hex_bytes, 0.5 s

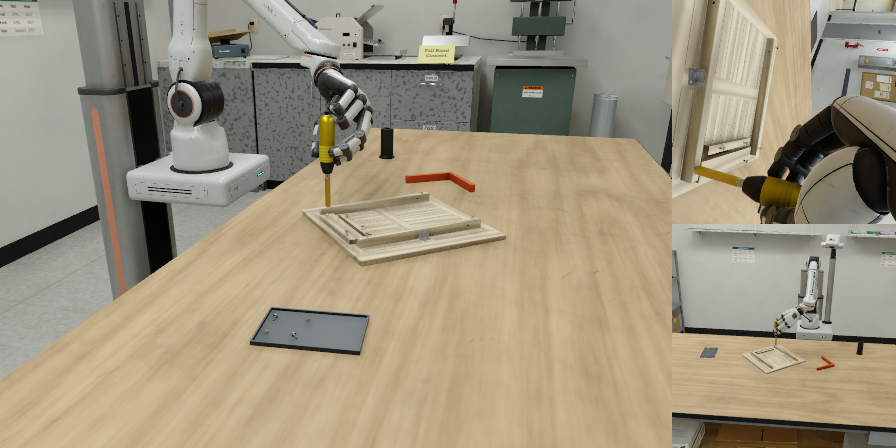R -19 259 1147, -41 60 -69, 88 5 -48, 24, tips 21 42 177, 33 89 178, 9 85 177, -15 61 79, -32 59 72. Base. Camera 1167, 0 34 94, 100 1 0

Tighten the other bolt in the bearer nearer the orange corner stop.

810808812800800800EF3800800800800800800800800800800800800800800800800800800
